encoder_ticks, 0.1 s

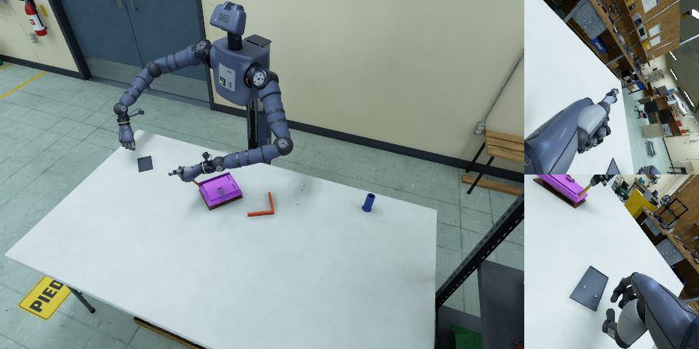R joints 62 49 -79 68 105 -49 -54, 598 -290 843, -3 -4 -100, 52 86 -4, 4, tips 17 33 107, 18 60 108, 6 43 74, -10 40 66, -21 39 60. L joints 33 50 -58 96 48 -1 114, 598 126 967, 27 -96 1, -90 -25 37, 0, tips 65 -95 80, 22 -32 66, 5 -29 62, -11 -29 62, -28 -38 71. Torso joints 743. Base. Camera 1104 1195 2042, -51 -49 -71, -69 72 0
2750,2601,1149,2819,3247,1488,1435,4,17,33,107,18,60,108,6,43,74,-10,40,66,-21,39,60,2425,2616,1391,3145,2598,2031,3349,0,65,-95,80,22,-32,66,5,-29,62,-11,-29,62,-28,-38,71,743,0,0,2048

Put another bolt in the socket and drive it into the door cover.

2741,2536,1145,2735,3280,1466,1322,4,17,33,107,18,60,108,6,43,74,-10,40,67,-21,39,60,2376,2611,1460,3179,2565,2017,3327,0,63,-96,80,22,-35,62,6,-33,58,-11,-30,58,-28,-38,69,745,0,0,2048
